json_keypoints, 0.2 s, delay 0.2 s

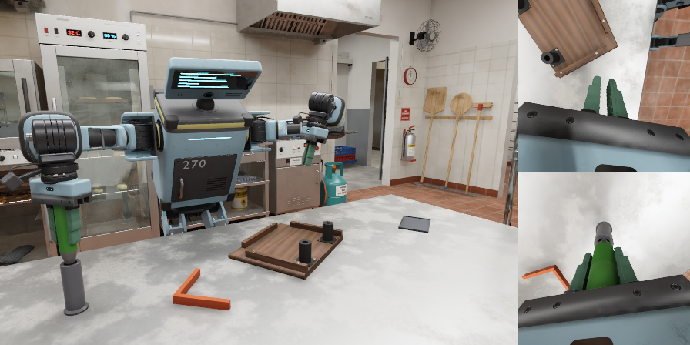R 618 -475 169, 1 -1 -100, -71 -70 0, 33. L 456 252 244, -5 -24 -97, -99 17 0, 11. Base. Camera 1374 -409 421, -87 45 -19, 46 89 -1
{"right": {"points": [616.7, -473.6, 288.7, 637.1, -455.8, 168.8, 599.4, -493.2, 168.7]}, "left": {"points": [461.4, 280.7, 360.4, 440.6, 255.0, 244.0, 471.3, 249.7, 243.9]}, "base": [0.0, 0.0, 0.000]}

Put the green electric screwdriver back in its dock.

{"right": {"points": [616.9, -472.6, 282.0, 633.9, -458.2, 162.1, 602.9, -488.9, 162.0]}, "left": {"points": [461.2, 280.9, 360.4, 440.5, 255.1, 244.0, 471.1, 249.8, 243.9]}}
